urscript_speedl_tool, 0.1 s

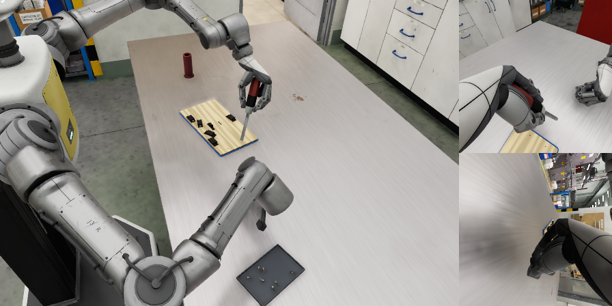R 82 763 693, 37 72 59, -83 -4 56, 0, tips 19 45 122, 20 57 123, 7 48 70, -11 45 62. L 65 595 870, -25 88 -40, -97 -21 14, 19, tips 15 -30 133, 27 -64 135, 6 -67 134, -11 -46 60. Base. Camera 794, 0 67 74, 100 0 0

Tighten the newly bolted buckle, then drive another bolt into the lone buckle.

speedl(in_tool([0.022, 0.021, 0.041, -0.12, -0.19, -0.24]), a=5) # right
rq_move(254) # right
set_thumb([0.000, 0.000, 0.000]) # right
set_index([0.000, 0.000, 0.000]) # right
set_middle([0.000, 0.000, 0.000]) # right
set_ring([0.000, 0.000, 0.000]) # right
speedl(in_tool([0.093, -0.160, 0.058, -0.01, 0.46, -0.21]), a=5) # left
rq_move(244) # left
set_thumb([0.000, 0.000, 0.000]) # left
set_index([0.000, 0.000, 0.000]) # left
set_middle([0.000, 0.000, 0.000]) # left
set_ring([0.000, 0.000, 0.000]) # left
set_base([0.000, 0.000, 0.00])
